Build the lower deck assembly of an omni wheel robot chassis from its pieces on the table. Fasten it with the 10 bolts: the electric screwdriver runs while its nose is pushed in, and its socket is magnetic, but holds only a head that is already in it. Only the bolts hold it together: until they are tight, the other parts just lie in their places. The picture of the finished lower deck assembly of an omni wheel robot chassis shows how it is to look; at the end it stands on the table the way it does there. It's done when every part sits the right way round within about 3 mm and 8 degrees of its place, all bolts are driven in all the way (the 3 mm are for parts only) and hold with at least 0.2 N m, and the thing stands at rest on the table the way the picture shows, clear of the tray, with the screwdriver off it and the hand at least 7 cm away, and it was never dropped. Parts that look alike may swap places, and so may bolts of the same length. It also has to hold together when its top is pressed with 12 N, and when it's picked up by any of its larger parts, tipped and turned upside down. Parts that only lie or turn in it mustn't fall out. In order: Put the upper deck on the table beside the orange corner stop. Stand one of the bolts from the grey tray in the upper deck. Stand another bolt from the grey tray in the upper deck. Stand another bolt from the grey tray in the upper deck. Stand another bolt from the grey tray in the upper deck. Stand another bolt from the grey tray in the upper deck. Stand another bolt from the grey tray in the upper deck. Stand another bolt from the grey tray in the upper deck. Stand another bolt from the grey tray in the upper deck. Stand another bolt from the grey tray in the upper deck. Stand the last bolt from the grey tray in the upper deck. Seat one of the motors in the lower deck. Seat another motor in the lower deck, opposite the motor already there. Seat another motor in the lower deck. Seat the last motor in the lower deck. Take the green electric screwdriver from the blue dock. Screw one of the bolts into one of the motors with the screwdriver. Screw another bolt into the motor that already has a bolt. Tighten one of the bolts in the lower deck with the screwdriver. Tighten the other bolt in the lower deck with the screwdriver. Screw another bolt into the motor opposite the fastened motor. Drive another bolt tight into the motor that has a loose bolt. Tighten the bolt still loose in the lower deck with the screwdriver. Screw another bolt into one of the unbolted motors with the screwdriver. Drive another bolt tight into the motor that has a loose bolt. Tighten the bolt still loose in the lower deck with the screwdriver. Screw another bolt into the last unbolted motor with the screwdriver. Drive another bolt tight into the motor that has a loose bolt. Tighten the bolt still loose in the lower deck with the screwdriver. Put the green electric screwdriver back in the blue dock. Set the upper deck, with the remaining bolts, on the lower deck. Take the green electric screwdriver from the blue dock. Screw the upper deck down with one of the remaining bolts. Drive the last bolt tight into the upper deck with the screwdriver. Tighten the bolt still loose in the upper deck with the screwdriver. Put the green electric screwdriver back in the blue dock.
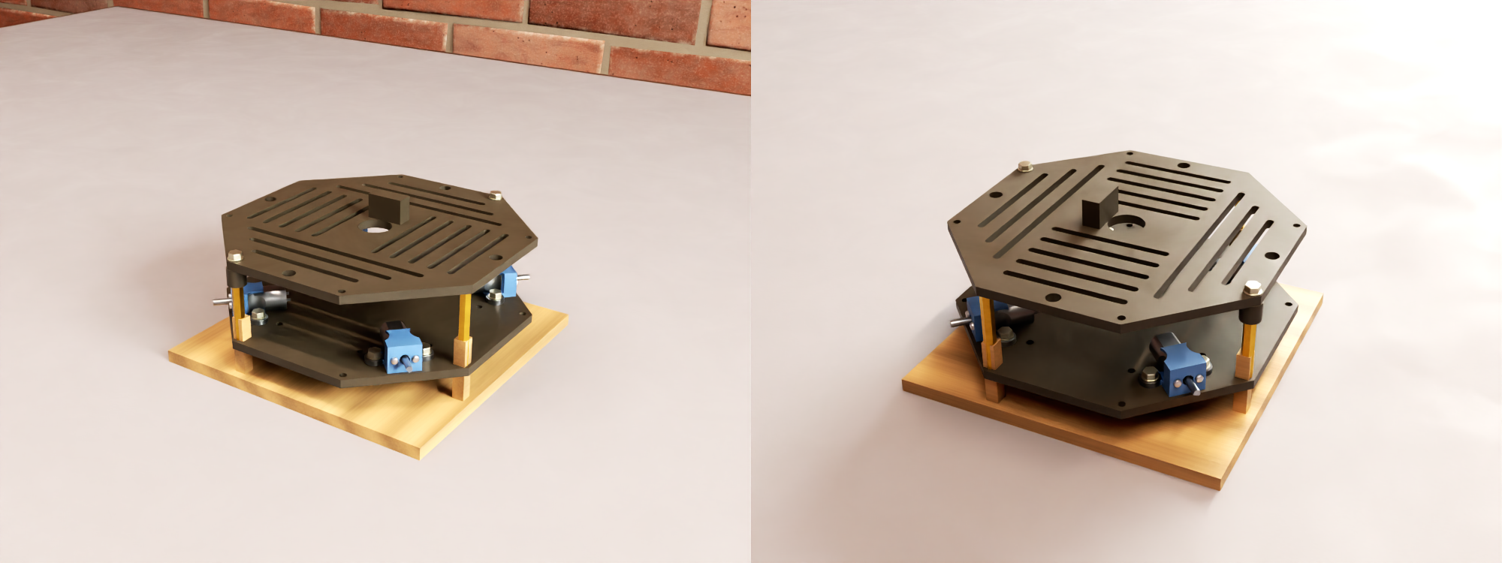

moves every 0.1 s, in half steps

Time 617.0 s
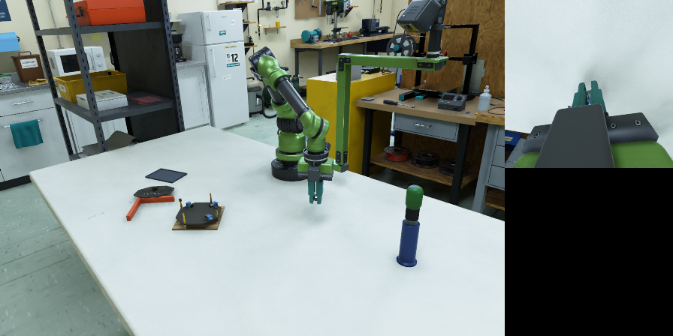C522 R536627487501600505405500533011e506531545

R397498473500540500500
R393500483500540498500
R394500489498540498500e461506519
R396500495498540500500
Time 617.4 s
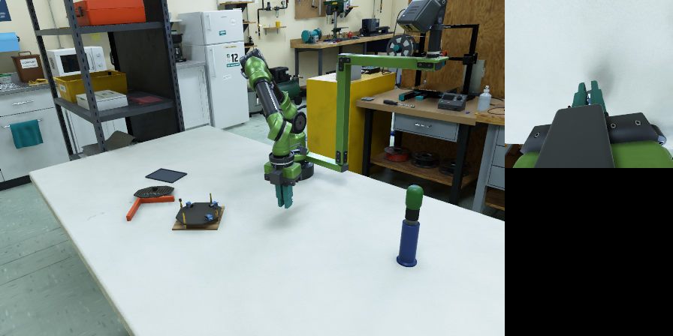C522 R515627484504600504417501556011e498532549

R395500497500540500500
R397500502502540498500
R398498508502540498500
R399498514500540498500
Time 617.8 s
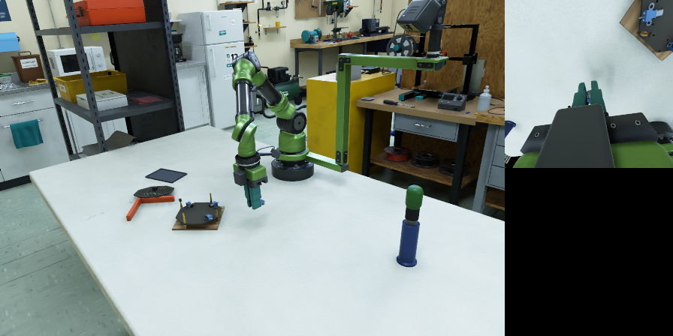C522 R490626485506600503441501581011e492534553

R398500520500538498500
R399500526500540498500e468510524
R401500532502540498500
R400502536502540498500
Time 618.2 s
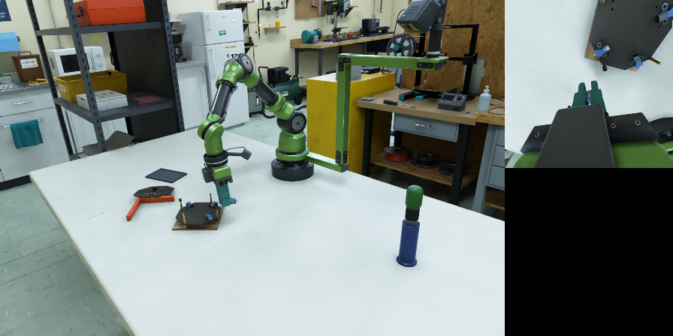C522 R468626492509600501468502595011e486536558

R404502537502540498500
R408504540502538498500
R407506542502534498500
R418516539502526498500
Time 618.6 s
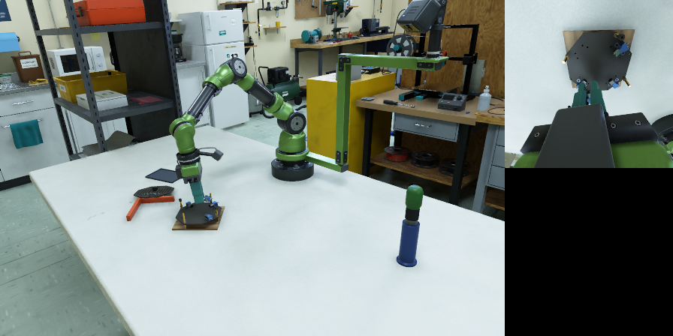C522 R451627500510599500492501600011e480539561

R434532535e466528513
R456542524
R478544513500500502500
R491534505
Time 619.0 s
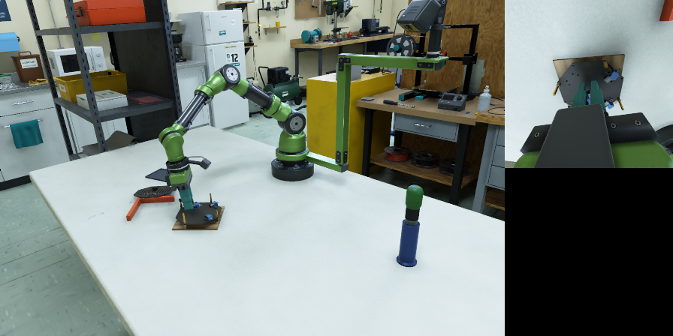C522 R440636505510599500497500600011e474544563

hold
R500504500
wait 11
R500502500
R500510500
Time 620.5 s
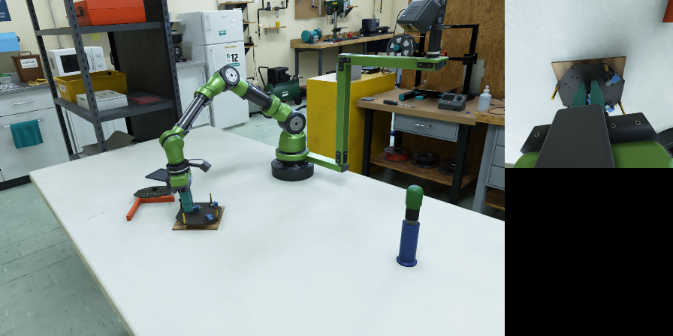C522 R440637505510599500497500600011e473545563

R500516500
R500512500500500498500
R500506500
hold
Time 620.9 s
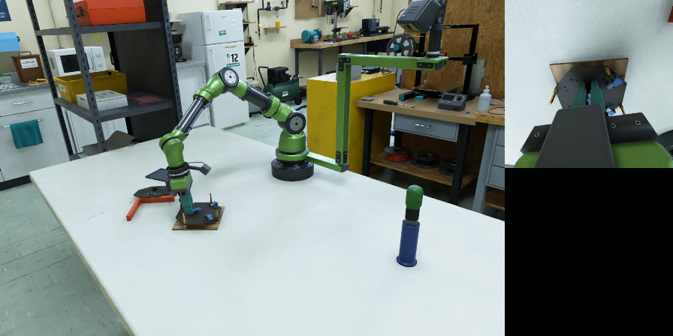C522 R440640505511599500497500600011e473546562

hold
hold
R498500500500500500514
R500500500500500500509
R500500500
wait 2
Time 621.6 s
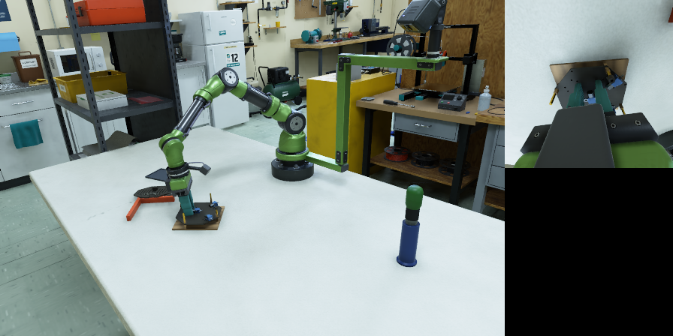C522 R440640505511599500497500600024e473546562

hold
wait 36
R500498500
R500478500
R498454500
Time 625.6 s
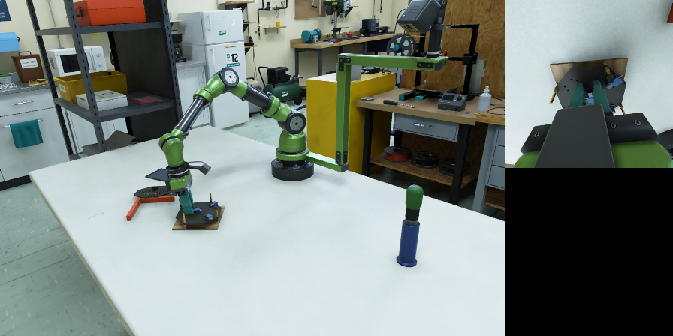C522 R440638505511599500497500600020e473546562

R504442501499492504500
R512440500499482508536
R512458500498466512500
R510480499498450516500
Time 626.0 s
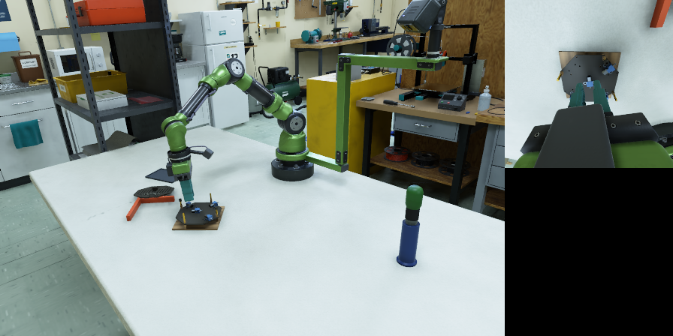C522 R442627505507600500488500599020e478539564

R508494501499442520500
R508496501501440522500e516480514
R510498501503440521500
R510498501505440521500
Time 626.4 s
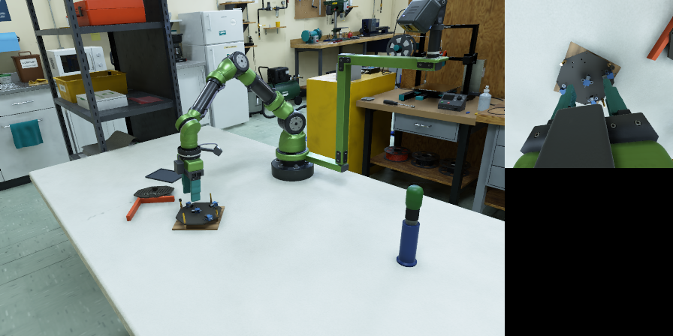C522 R444626506490599500443494582056e482534567

R510498499507440521500
R510498499511440522500
R508500501513442522500
R508500501515444520500
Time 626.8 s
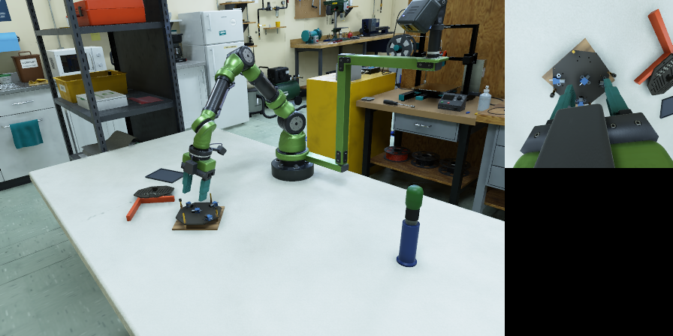C522 R446625506476597500418480553056e488530567

R510500499517444521500
R512502500519444523500
R510502499523444523500
R508502501525446522500
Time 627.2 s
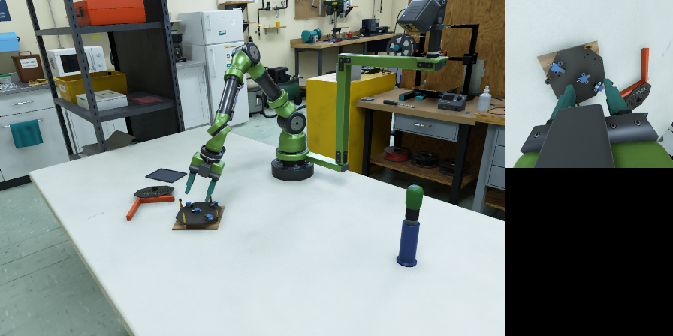C522 R448626506458591499409459505056e492528565

R508504501527448522500e511496491
R508506501527448522500
R508506499529450522500
R508504499533450523500
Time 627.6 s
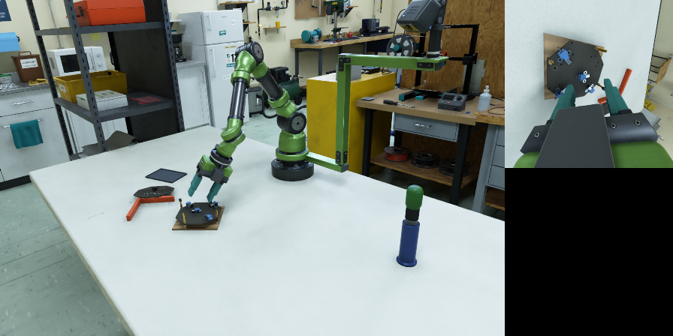C522 R449627506445583499423448462056e495527563

R506506501535452523500
R506508501535454523500
R504508501537456521500
R502508500541456522500
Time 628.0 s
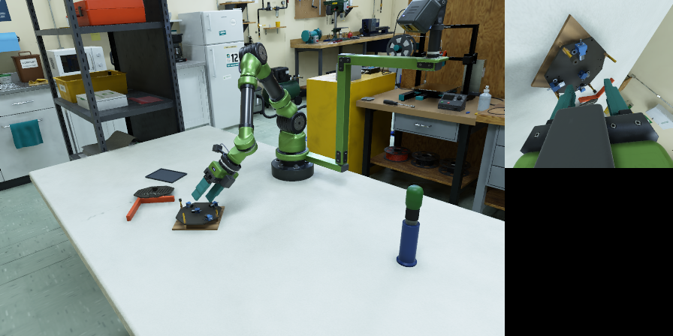C522 R451628506432573498452454425056e498528558

R502510500543458522500
R502510500543460524500
R502510500543462524500
R502510500545464523500
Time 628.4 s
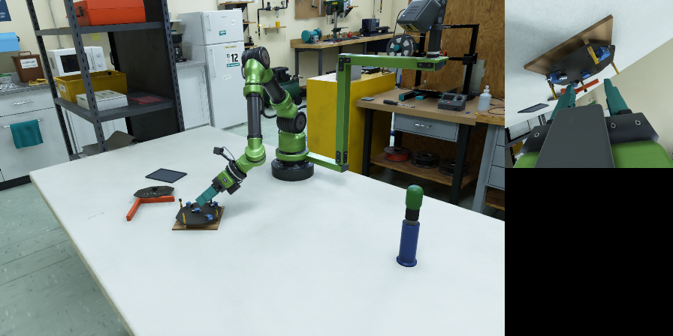C522 R451630506421561498485477404056e500530550

R502512500540472520500
R502518502530480514500
R500514502517488508500
hold
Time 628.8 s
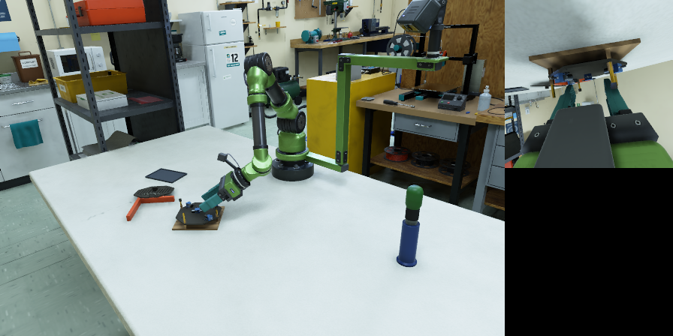C522 R451633506415553498502500400056e502534544

hold
hold
hold
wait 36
R496504499500498500466
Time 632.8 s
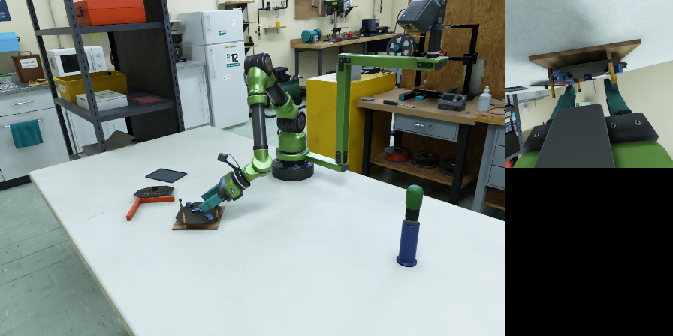C522 R451633506415553498503500400056e502534544

R486512500500494500500
R484514502502492500500
hold
hold
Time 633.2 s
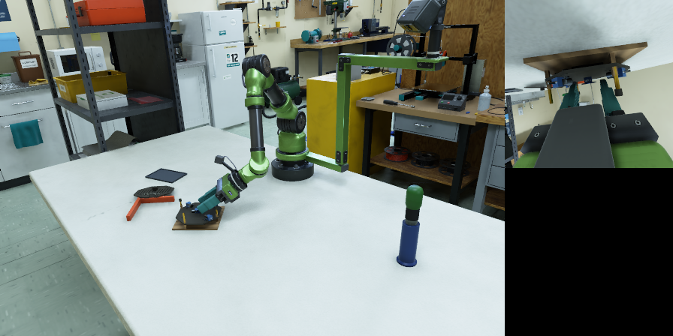C522 R449635506415553494507500400042e500535544

R500502502500498500500
hold
R498500500500500500500
hold
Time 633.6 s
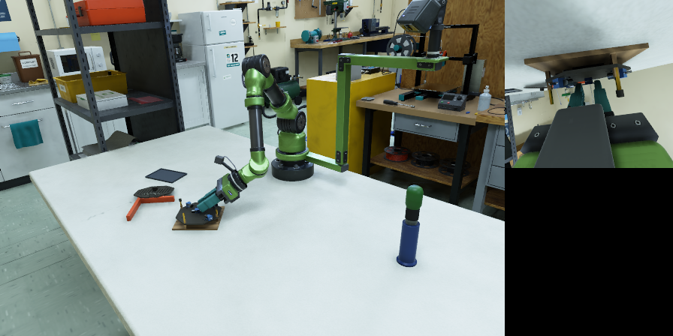C522 R449635506415553494507500400022e500535544

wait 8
R498502500
R492506499
R486510498
R488508498
